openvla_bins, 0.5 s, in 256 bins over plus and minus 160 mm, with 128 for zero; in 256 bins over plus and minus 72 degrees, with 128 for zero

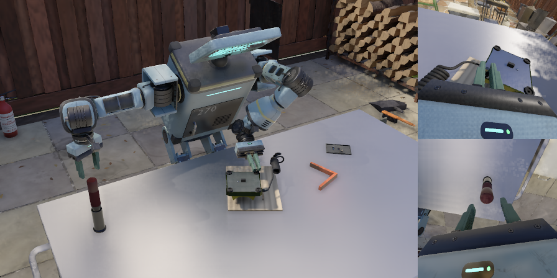R -409 107 1577, 1 85 52, -60 42 -68, 56. L 189 115 1838, 23 76 -62, -97 11 -22, 11. Base. Camera 1170, 0 -86 -52

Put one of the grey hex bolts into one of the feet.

128 128 128 128 128 128 130 128 130 129 128 128 128 0 128 128 128
